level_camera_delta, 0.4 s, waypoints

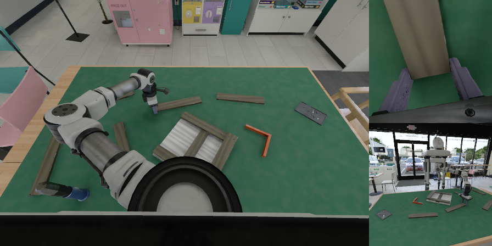R -174 659 522, 0 100 0, 25 0 -97, 52. Base. Camera 673, 0 85 53, 100 0 0

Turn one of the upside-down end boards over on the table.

R500501500500500501515
